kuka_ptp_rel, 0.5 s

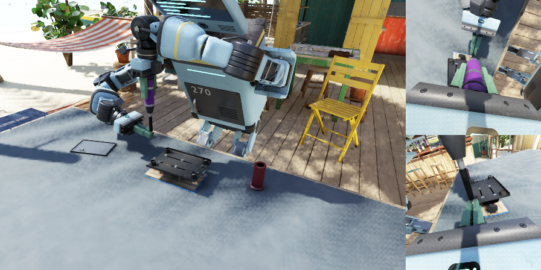R joints 71 56 -56 116 133 -41 106, 432 -90 103, 0 98 -21, 100 0 0, 3. L joints 139 0 -80 85 106 -99 -2, 432 -82 260, 0 -4 -100, -100 0 0, 33. Torso joints 331. Base. Camera 1107 476 566, -78 -40 -47, -47 88 4

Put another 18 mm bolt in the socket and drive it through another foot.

R: PTP_REL {A1 -0.22, A2 -0.03, A3 0.18, A4 -0.07, A5 0.31, A6 -0.06, A7 -0.28}
R: GRIP(0.2)
L: PTP_REL {A1 -0.65, A2 0.16, A3 -0.37, A4 0.63, A5 -0.55, A6 0.49, A7 0.23}
L: GRIP(0.3)
